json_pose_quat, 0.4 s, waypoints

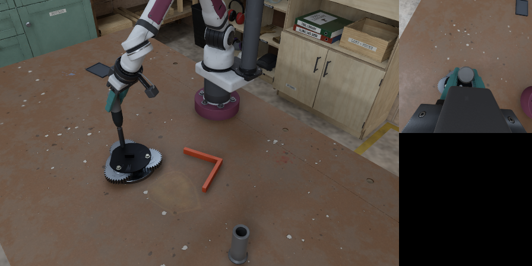R 406 -6 200, 13 -48 -87, -97 -26 0, 30. Camera 737 746 758, -50 -57 -65, -75 66 0
{"arm": {"position": [0.406, -0.006, 0.200], "rotation": [0.157, 0.767, -0.587, 0.207], "gripper": 0.030}}

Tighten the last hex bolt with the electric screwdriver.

{"arm": {"position": [0.406, -0.006, 0.196], "rotation": [0.157, 0.767, -0.588, 0.205], "gripper": 0.000}}
